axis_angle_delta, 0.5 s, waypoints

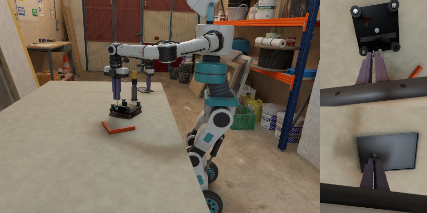R 482 -217 15, 0 0 -100, 47 -88 0, 4. L 544 353 110, -1 0 -100, -96 27 1, 8. Base. Camera 131 1553 491, 13 -94 -32, -99 -15 4

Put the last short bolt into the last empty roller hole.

right position: 0.0 0.0 0.5; rotation: -0.48 0.88 -0.08 0.1; gripper: 0.0
left position: 0.0 0.1 -0.7; gripper: 0.0
base: 0.0 0.0 0.0
